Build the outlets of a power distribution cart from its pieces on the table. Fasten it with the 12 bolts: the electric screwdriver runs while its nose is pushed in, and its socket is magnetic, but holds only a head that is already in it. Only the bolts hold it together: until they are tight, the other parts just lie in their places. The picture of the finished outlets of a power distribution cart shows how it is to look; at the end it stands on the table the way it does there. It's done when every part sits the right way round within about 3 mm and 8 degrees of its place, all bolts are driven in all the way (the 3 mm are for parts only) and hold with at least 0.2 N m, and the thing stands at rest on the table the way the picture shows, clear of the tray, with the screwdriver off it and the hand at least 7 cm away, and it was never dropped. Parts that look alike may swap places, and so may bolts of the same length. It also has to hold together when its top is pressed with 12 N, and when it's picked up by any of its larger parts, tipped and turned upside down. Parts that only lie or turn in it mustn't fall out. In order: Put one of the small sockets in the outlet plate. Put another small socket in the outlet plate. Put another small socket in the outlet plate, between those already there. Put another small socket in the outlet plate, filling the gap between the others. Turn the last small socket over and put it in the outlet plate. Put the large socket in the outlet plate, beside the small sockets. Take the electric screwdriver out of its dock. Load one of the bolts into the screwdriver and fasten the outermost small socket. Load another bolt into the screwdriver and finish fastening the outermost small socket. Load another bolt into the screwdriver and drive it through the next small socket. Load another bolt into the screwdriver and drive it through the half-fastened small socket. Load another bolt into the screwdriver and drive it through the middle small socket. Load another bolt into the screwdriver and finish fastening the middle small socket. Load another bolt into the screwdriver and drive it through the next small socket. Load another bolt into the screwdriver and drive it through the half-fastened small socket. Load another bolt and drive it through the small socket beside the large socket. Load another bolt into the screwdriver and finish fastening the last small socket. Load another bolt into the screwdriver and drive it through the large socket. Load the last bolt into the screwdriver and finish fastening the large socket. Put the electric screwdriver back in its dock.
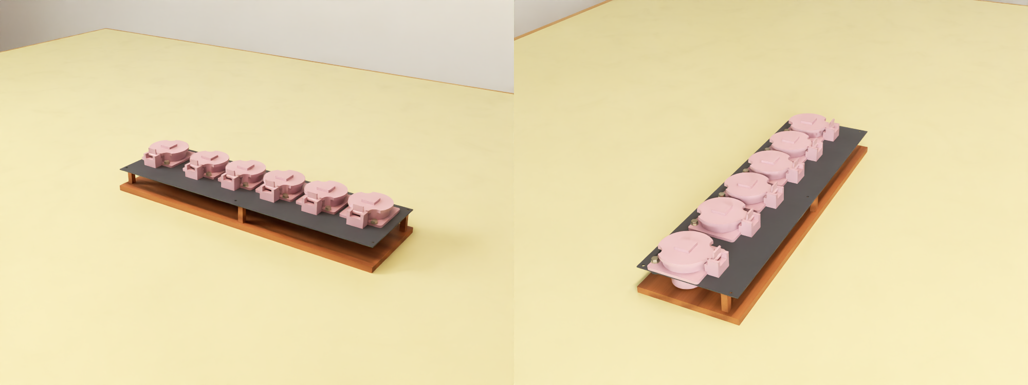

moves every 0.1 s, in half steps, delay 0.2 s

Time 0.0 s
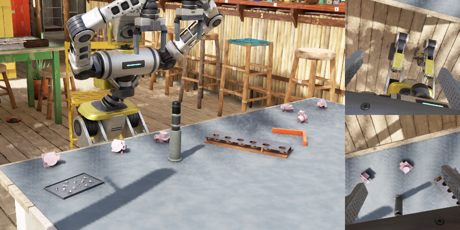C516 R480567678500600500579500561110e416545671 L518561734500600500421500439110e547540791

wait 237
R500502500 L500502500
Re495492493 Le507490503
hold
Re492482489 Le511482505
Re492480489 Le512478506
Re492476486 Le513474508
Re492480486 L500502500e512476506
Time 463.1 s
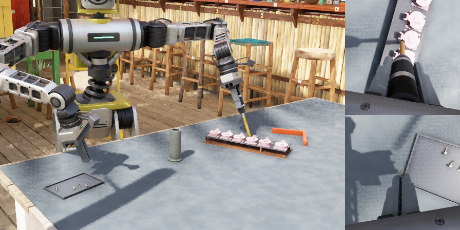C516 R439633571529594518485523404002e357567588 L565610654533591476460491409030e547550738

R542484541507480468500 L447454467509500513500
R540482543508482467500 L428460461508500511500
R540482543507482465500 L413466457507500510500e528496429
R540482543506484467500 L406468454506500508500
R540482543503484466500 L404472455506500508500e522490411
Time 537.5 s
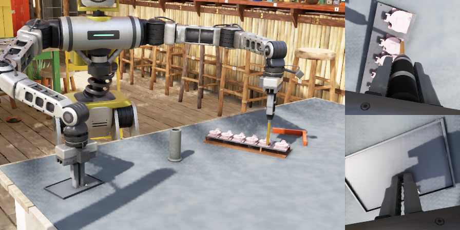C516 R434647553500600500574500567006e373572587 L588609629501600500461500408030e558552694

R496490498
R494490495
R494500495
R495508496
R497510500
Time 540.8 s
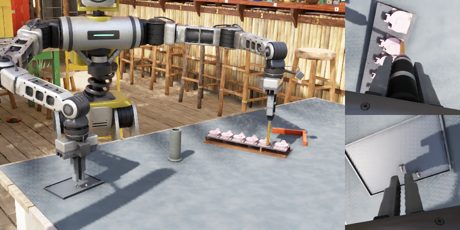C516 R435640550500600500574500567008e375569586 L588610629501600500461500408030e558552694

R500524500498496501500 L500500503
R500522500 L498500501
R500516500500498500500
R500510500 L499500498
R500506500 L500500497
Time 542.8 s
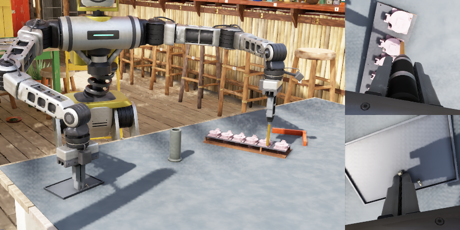C516 R435646550500600500572500569002e376572586 L588611629501600500461500408030e558553694

hold
hold
hold
hold
L500510500
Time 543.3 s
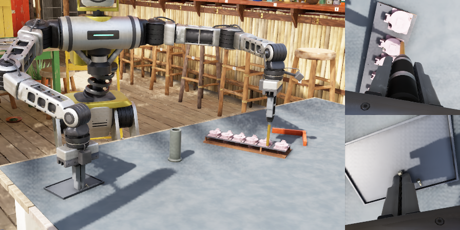C516 R435646550500600500572500569002e376572586 L588611629501600500461501408030e558553694

hold
hold
L500510500
hold
hold
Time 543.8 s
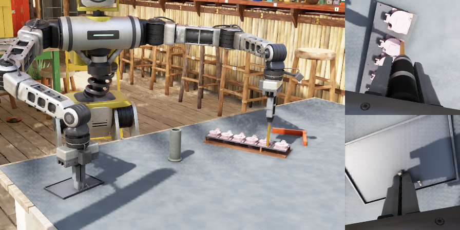C516 R435646550500600500572500569002e376572586 L588612629501600500461501408030e558553694

hold
L500510500
hold
L500510500
hold
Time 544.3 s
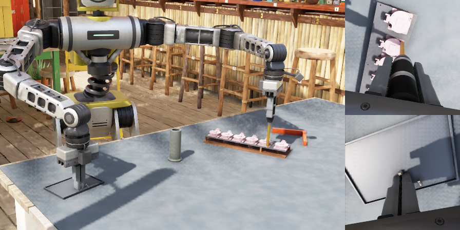C516 R435646550500600500572500569002e376572586 L588612629501600500461500408030e558553694

hold
L497510500
hold
hold
L500510500
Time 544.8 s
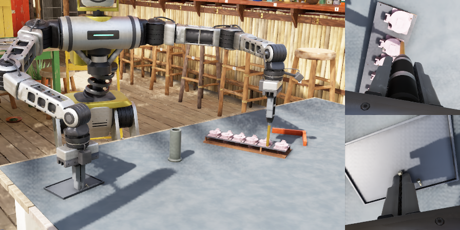C516 R435646550500600500572500569002e376572586 L588612629501600500462501407030e558553694

hold
hold
hold
L500506500
L500504500
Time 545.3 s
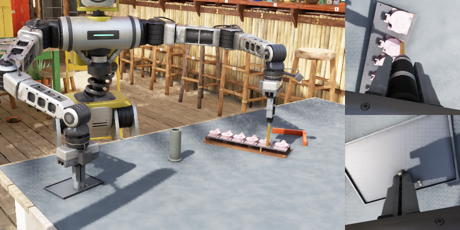C516 R435646550500600500572500569002e376572586 L588612629501600500461500408030e558553694

L500502500
L498502501
hold
L500504500
L500504500
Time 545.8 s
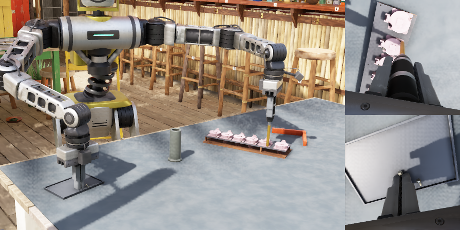C516 R435646550500600500572500569002e376572586 L588611629501600500461500408030e558553694

hold
hold
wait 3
R500496500 L499504498502500499500
R500488500 L495504493507500495500
R501476502502502499500 L490504485513500491500
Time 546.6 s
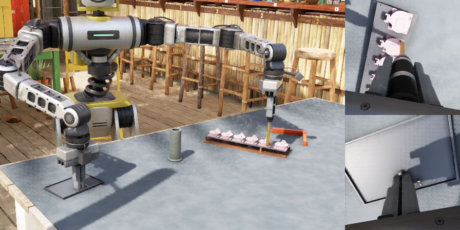C516 R435646550500600500572500569002e376572586 L588611629501600500461500408030e558553694

R506470505503504498500 L486506480520500486500
R510468515508510494500 L481508477524500483500
R516470526513516491500 L479510473526500481500
R522478534517522490500 L481512474527500479500
R526484540522524489500 L483510476524500483500
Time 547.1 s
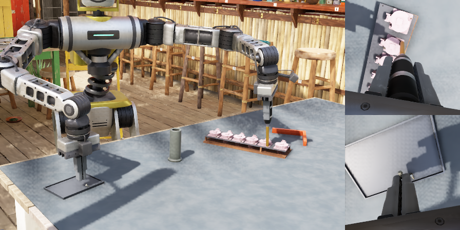C516 R437639552503600504576495565002e375569586 L584612624514598517463521410030e556553685

R530486542525526487500 L487504482518500487500
R530486542525526487500 L490492490509500491500
R529486541525526490500 L494472499499500498500
R529484541526526491500 L493458505492500506500
R530486542529526492500 L482454506488500511500
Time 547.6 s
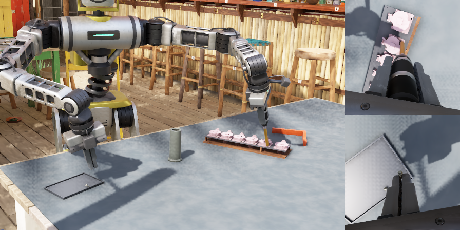C516 R444635563517596522587475543002e373571586 L580612619526591532466540415030e552554672

R529486541529524492500 L461454503488500511500
R528486539527524493500 L434458498489500508500
R529484541528524495500 L415464494490500507500
R530482542529522496500 L404470492493500507500
R528484544529522496500 L399472493493500507500
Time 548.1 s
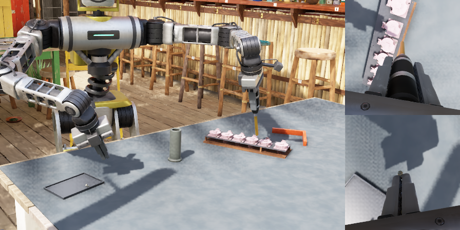C516 R452631574531586540591462513002e373574587 L570601620519596522464527411030e555550679

R527484542532520497500 L397474490493500507500
R526484540532520497500 L396472488493500507500e496488483
R528484539532520500500 L398472487492500506500e493474480
R528482539532518500500e503520505 L397472490492498506500
R529484541534518500500 L396472488493500507500e488480469
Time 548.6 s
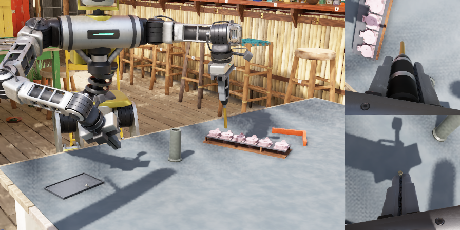C516 R460626585543571556590459483002e374578589 L543593618513598515462519410030e555548679

R529482541534516500500 L396470485493500507500
R528478539533516501500 L396464485493500507500e481462459
R527482538534514503500 L396468488493500507500
R528482539536512502500 L396470488492500506500e475470454
R526484540537512503500 L396474488492500506500
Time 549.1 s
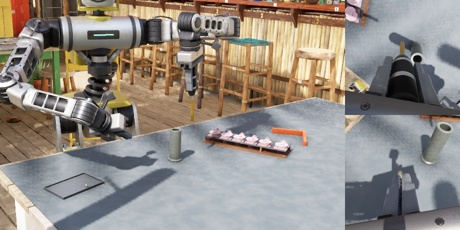C516 R468621596552552568585470457002e376583591 L515585615507599508461510408030e552541671

R525482539535512505500 L398476491492500506500
R527482538535510505500 L405478494493500507500
R527482538534508503500 L422484497495500506500
R525486539530506504500 L444492498
R523492535521504502500 L469498498497500502500e486490488
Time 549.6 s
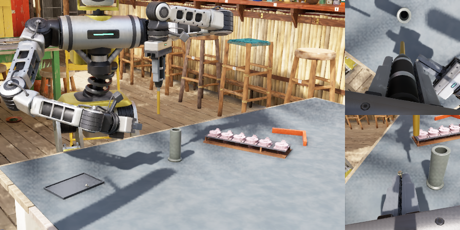C516 R476616606558530576581490442002e379589594 L488579613502600501461502408030e543535658

R520498528514502502500 L487500499
R514500520
R508502511
hold
hold
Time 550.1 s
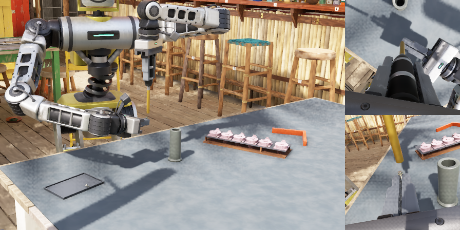C516 R481615614560519578579500439002e382594597 L482578613501600499461499408030e540533654

hold
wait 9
L498502501
L498506501
L498510504
L496512505
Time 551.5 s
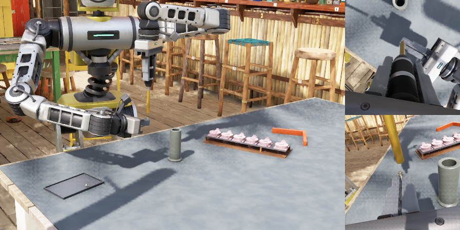C516 R481615614560520578579500439002e382594597 L482579613501600499461500408030e540534654

L497512502
R500498500 L498510501
L498508501500504500500
L500504500500516500500
L500502500500544500500
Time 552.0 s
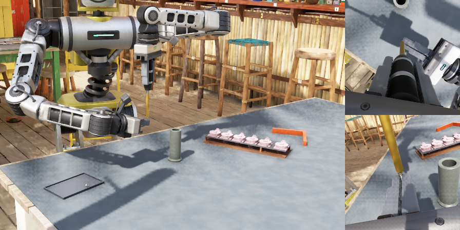C516 R481615614560520578579500439002e382594597 L481582614501600499461500408030e540535654

L500500500500572500500
L500500500502588499500
R500498500502500499500 L500500500502594499500
L500502500500596500500e502508499
R500500500 L501502502500594500500
